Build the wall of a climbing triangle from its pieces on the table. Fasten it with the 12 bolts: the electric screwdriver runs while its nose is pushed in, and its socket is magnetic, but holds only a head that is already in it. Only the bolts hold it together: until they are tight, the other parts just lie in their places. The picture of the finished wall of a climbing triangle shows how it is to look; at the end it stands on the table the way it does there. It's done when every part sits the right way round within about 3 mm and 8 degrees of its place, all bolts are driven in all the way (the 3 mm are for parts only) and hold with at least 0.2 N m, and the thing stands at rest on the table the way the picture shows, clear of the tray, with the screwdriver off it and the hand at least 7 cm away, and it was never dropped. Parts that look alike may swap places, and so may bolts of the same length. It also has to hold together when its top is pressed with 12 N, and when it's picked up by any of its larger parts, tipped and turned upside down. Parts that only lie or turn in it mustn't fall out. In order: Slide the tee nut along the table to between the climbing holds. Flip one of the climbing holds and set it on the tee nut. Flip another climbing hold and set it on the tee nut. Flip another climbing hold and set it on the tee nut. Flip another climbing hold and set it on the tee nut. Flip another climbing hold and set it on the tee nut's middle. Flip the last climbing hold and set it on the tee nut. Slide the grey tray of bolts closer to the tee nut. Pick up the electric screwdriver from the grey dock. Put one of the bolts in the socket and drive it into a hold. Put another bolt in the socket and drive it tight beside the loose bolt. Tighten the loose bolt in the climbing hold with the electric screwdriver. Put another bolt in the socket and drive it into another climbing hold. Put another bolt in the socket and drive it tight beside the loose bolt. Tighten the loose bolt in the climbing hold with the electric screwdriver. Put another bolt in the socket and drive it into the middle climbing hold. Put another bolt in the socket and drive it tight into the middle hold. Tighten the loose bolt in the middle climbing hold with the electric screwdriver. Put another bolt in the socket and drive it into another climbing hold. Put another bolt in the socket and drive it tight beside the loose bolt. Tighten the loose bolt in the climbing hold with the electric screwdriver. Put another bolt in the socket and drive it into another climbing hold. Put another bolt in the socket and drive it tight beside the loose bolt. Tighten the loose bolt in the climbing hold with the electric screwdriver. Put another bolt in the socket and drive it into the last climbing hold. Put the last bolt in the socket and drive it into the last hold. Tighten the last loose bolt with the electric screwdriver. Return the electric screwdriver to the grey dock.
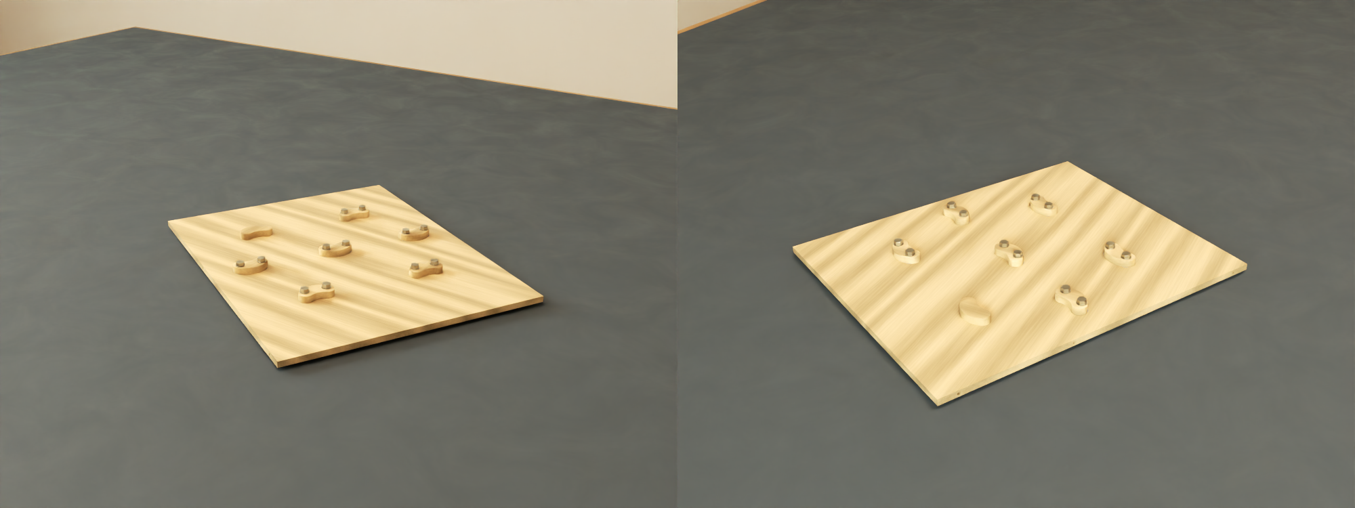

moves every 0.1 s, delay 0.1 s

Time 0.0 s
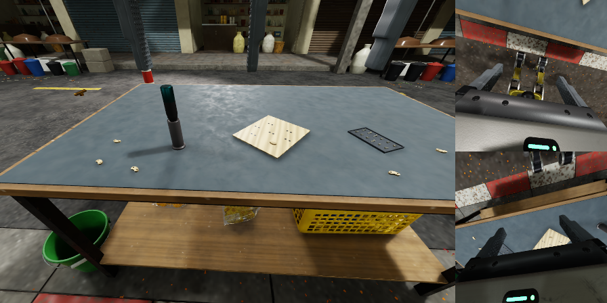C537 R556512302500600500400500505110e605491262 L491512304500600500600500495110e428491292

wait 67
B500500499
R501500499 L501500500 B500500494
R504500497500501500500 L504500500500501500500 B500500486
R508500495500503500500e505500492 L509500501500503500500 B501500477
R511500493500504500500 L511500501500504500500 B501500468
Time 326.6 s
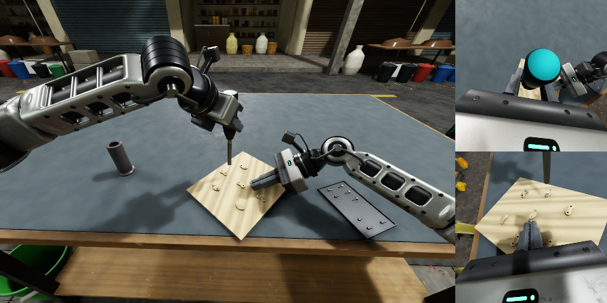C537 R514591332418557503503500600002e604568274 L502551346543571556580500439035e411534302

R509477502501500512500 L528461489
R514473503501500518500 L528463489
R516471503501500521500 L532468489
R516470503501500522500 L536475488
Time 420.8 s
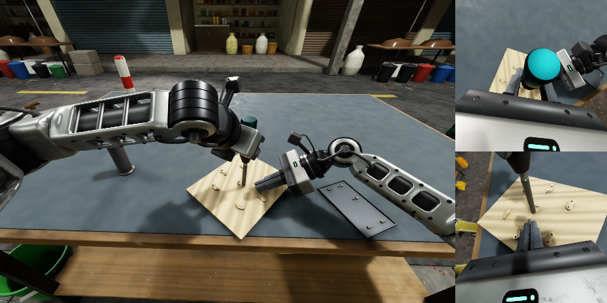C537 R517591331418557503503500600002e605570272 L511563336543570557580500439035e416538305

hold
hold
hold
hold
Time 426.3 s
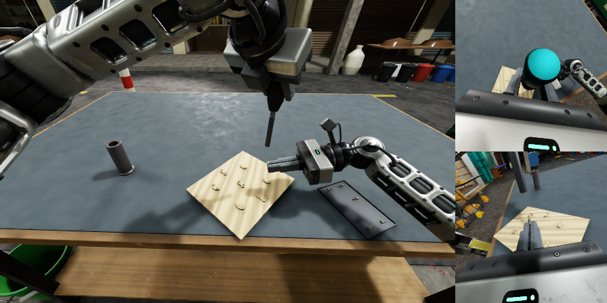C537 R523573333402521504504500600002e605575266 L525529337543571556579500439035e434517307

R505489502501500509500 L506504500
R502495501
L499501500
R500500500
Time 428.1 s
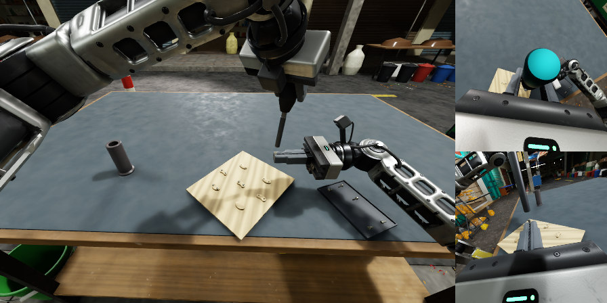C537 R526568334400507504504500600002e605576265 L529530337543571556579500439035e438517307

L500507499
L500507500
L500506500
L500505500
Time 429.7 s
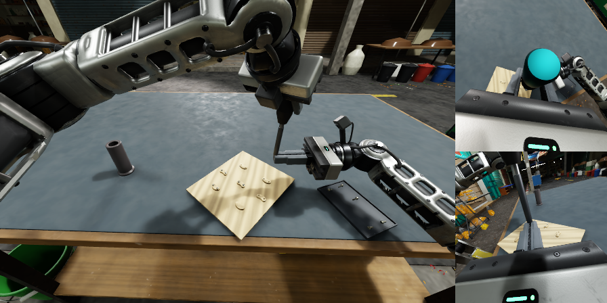C537 R526568334400507504504500600002e605576265 L529536337543570557580500439035e436520308

R500498500500500501508 L500497499
L501498498
R500500500
hold
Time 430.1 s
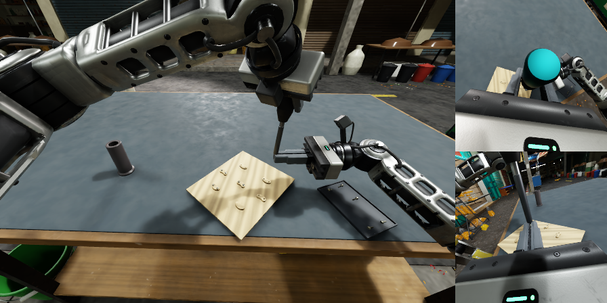C537 R526567334400506504504500600002e605576265 L529535337543570557580500439035e437519308

R499500500500500500500
hold
R500500500
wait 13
R500500500500500500514
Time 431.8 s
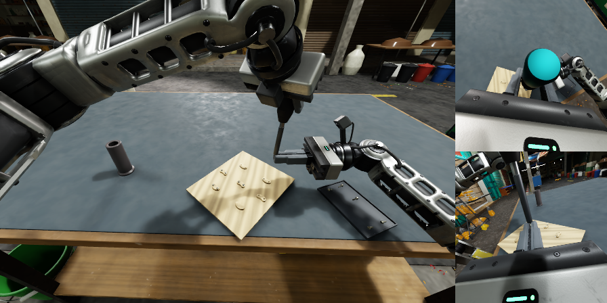C537 R526568334400506504504500600002e605576265 L529536337543570557580500439035e437519308

R500500500500500500510
hold
hold
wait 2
L500497500
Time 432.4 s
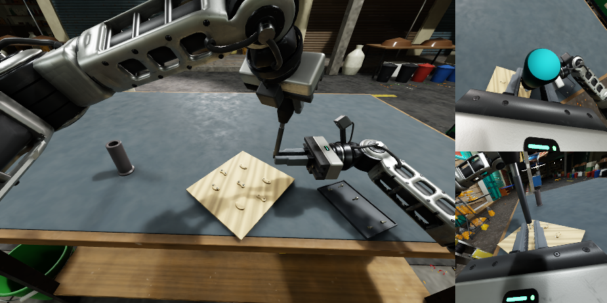C537 R526568334400506504504500600012e605576265 L529536337543571556579500439035e437519308

L499494500
L499490500
L500487500
R501499500 L501486500
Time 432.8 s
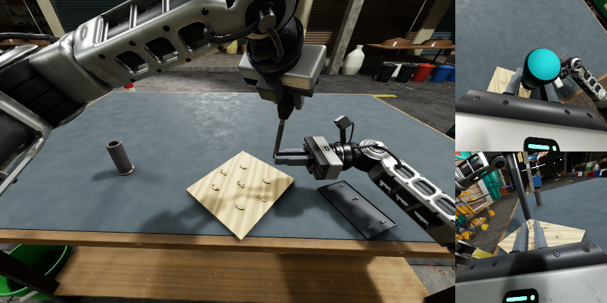C537 R526568334400506504504500600012e605576265 L529533337543571556580500439035e437518307

R505498500 L500491500
R512497500498500499497 L499497501
R521497499493501497508 L496504505
R527498497486502493508 L492511510
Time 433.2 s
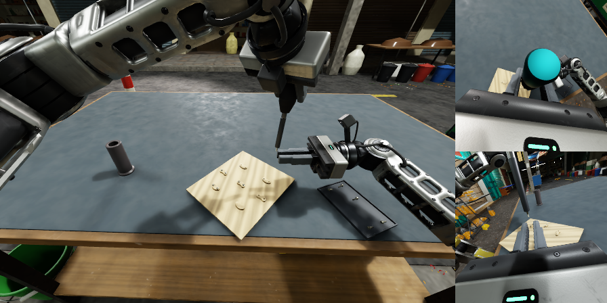C537 R530567334400507504504502600009e606576265 L529531337543571556579500439035e437516307

R525502496477503489500 L486519516
R520505495470505486500 L481526521e481522502
R518507495467508485500 L476530526
R517507496468510484500 L475531526
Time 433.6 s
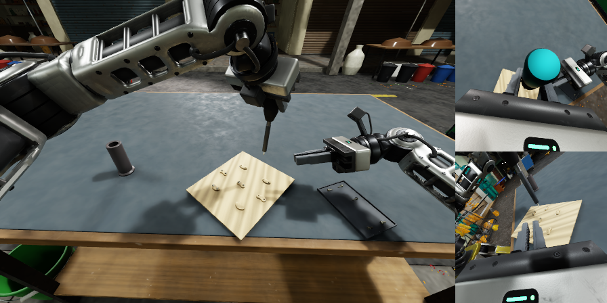C537 R540568333404526504514536592009e613567262 L522540345543571556579500439035e432523308

R516507496469512484500 L479530522
R516507495469514484503 L484527517
R517507495470516485503 L492523509
R518507496471517485503 L497519504
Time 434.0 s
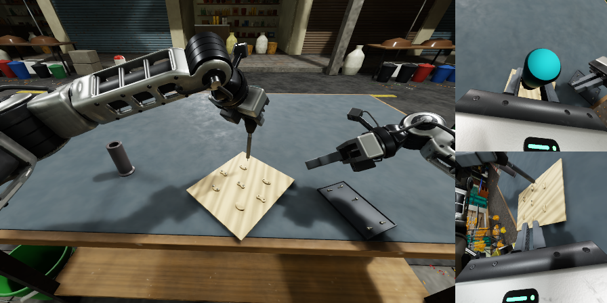C537 R547572331413550504541566562012e618557261 L514553354543571556580500439035e423532307

R518507495472519484497 L500513500
R517507495474521484500 L499508499
R517506495475523484500
R518506495476524484500 L500500499
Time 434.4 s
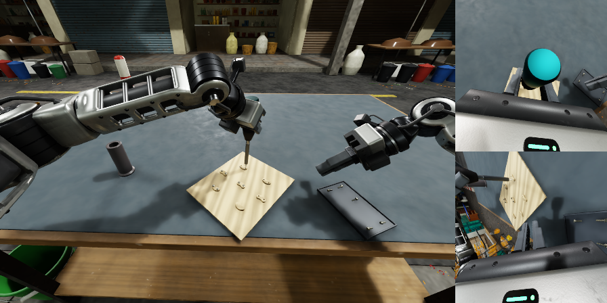C537 R555575329429570503570570518008e620550261 L514559354543571556580500439035e422536306

R518506495478526484500
R518506495480527484500
R518505496482528483500
R518505496483529483500
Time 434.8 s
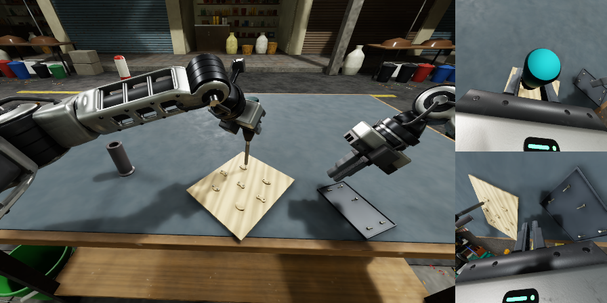C537 R563578327449586502581549468008e621545262 L514559354543571556580500439035e422536306

R518505495485530484500
R519505495488531484500
R519506495490532483500
R518507495491532483500 L500499500
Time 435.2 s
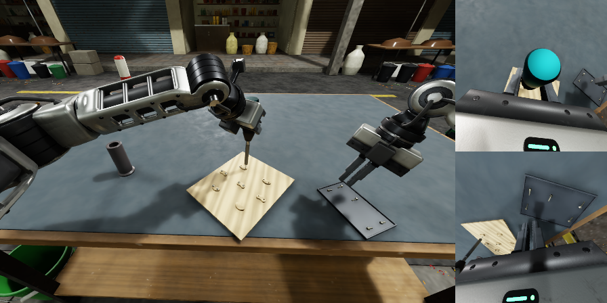C537 R571580325473596502565520427008e621542263 L514559354543571556580500439035e422536306

R518510496493532483500
R517513497496530485500
R512519497498521489500
R507522498499512494500
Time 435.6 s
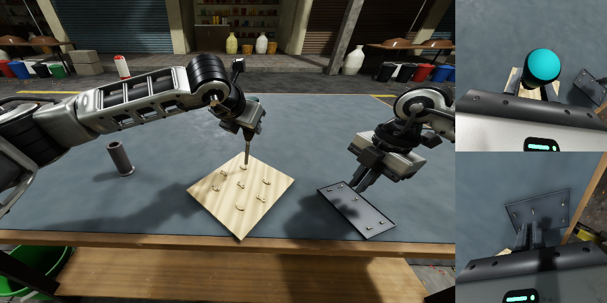C537 R578584324496600501529502404008e620542264 L514559354543571556580500439035e422536306

R503518499499505497500
R501511499
R499505499500500500500
hold
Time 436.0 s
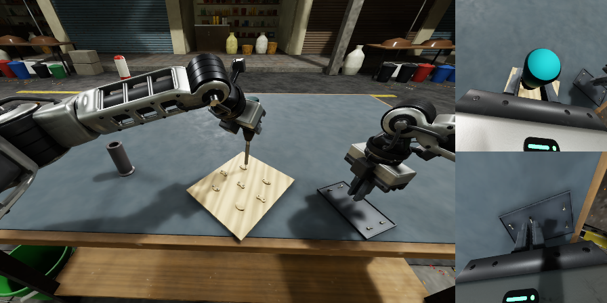C537 R579591323501600499522499403008e620544264 L514559354543571556580500439035e422536306

hold
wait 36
R500501500500499500500
R500503499500497500500
R500505499500497500500
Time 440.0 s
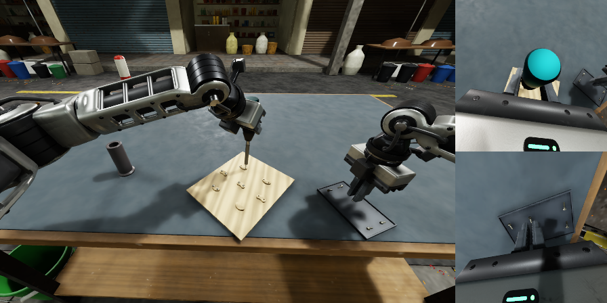C537 R579591323500600500523500403008e620544264 L514559354543571556580500439035e422536306

R500505500
R500505500500499500500
R500506500
R500506500
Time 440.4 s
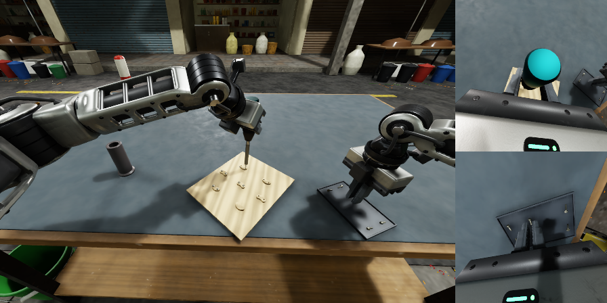C537 R579594323500600500526499403008e620545264 L514559354543571556580500439035e422536306

R500506500
R500505499
R500500500
hold
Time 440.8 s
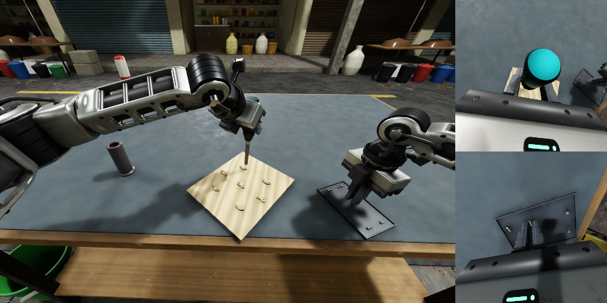C537 R579595323500600500526500403007e620545264 L514559354543571556580500439035e422536306

hold
R500500499
hold
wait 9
R500500500500500500497
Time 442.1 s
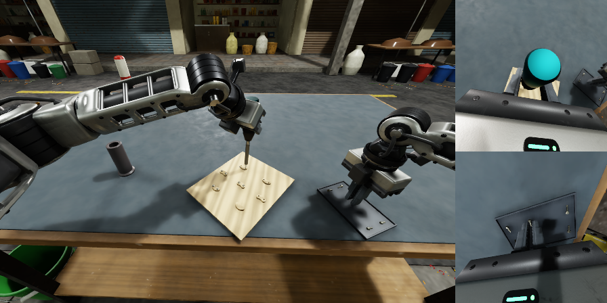C537 R579595323500600500526499403008e620545264 L514559354543571556580500439035e422536306

L499500499
L498502499
L499504499
L500504499
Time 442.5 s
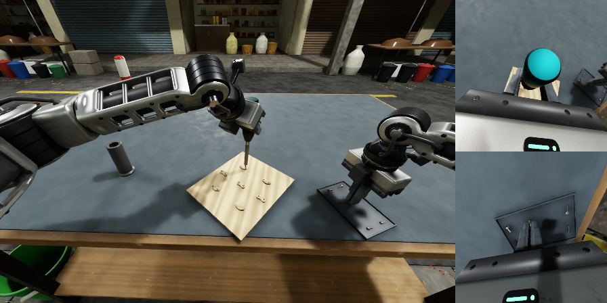C537 R579595323500600500526499403002e620545264 L513559354543571556580500439035e421536306

L500502500
hold
L500500500
hold
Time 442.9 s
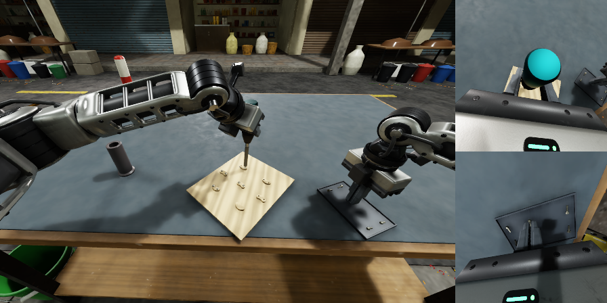C537 R579595323500600500526499403002e620545264 L513561354543571556580500439035e421537306

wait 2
L499500500
L499502500
L500503500
L500502500
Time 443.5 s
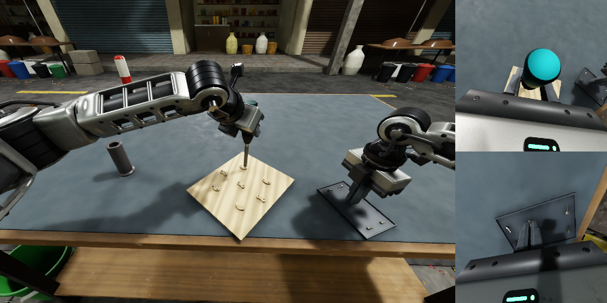C537 R579595323500600500526499403002e620545264 L513561354543571556580500439035e421537306

hold
hold
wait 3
L500499499
L500498499
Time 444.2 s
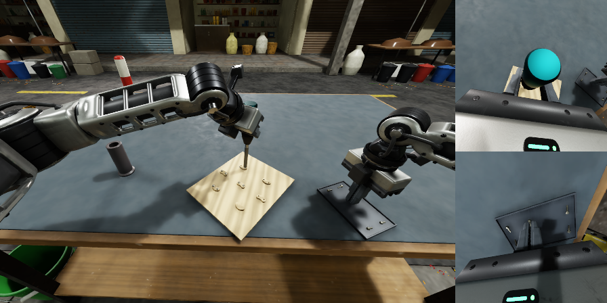C537 R579595323500600500526500403002e620545264 L513562354543570556580500439035e421537306

hold
hold
L500500500
L499502501
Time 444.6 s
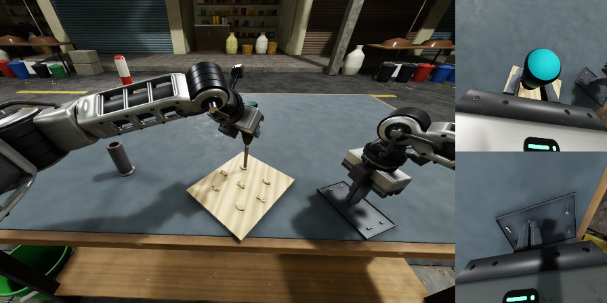C537 R579595323500600500526499403002e620545264 L513561354543571556580500439035e421537306

hold
hold
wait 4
L500500500
L500498500
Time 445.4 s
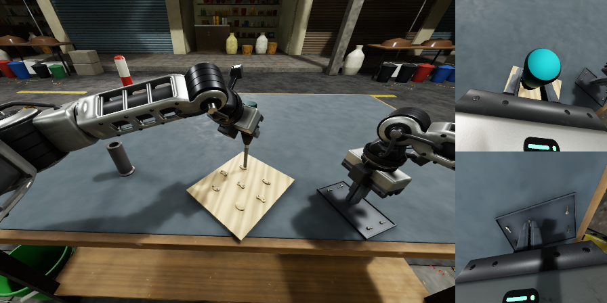C537 R579595323500600500526500403002e620545264 L513562354543570556579499439035e421538306

hold
hold
L500499500
L500501500
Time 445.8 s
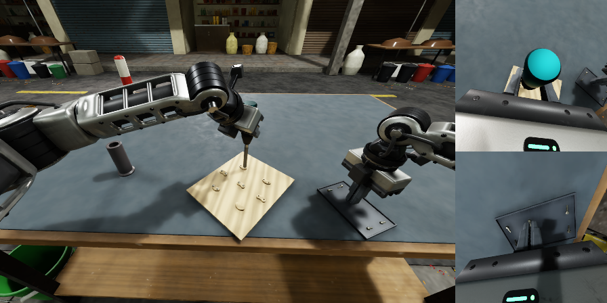C537 R579595323500600500526499403002e620545264 L513561354543571556580500439035e421537306

hold
hold
hold
hold
hold
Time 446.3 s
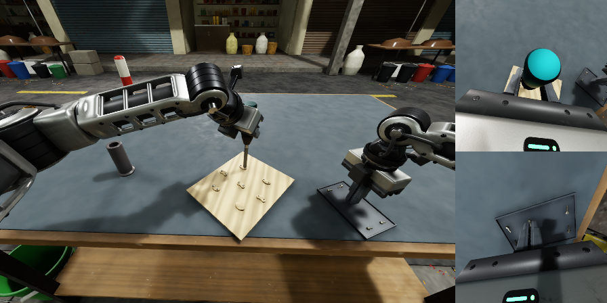C537 R579595323500600500526500403002e620545264 L513562354543571556580500439035e421537306

hold
hold
hold
hold
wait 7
